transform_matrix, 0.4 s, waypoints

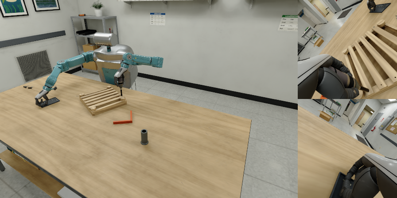R 797 -293 -1, 17 8 -98, 86 -50 11, 0, tips 18 39 106, 19 52 107, 7 44 64. L 525 298 162, -6 6 -100, -92 38 8, 25, tips 19 -27 124, 23 -67 124, 6 -66 124. Base. Camera 1680 975 761, -82 -31 -49, -34 94 -2
right matrix: 0.478 0.861 0.170 0.797 0.864 -0.496 0.083 -0.293 0.156 0.107 -0.982 -0.001; gripper: 0.000; thumb: 0.018 0.039 0.106; index: 0.019 0.052 0.107; middle: 0.007 0.044 0.064
left matrix: -0.387 -0.920 -0.060 0.525 -0.922 0.384 0.055 0.298 -0.028 0.076 -0.997 0.162; gripper: 0.025; thumb: 0.019 -0.027 0.124; index: 0.023 -0.067 0.124; middle: 0.006 -0.066 0.124
base: 0.000 0.000 0.000

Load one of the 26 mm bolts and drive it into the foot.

right matrix: 0.476 0.863 0.167 0.797 0.865 -0.494 0.086 -0.294 0.157 0.103 -0.982 0.015; thumb: 0.018 0.042 0.104; index: 0.020 0.048 0.105; middle: 0.007 0.045 0.063
left matrix: -0.387 -0.920 -0.060 0.525 -0.922 0.384 0.055 0.298 -0.028 0.076 -0.997 0.163; gripper: 0.010; thumb: 0.020 -0.058 0.112; index: 0.022 -0.052 0.119; middle: 0.005 -0.050 0.115
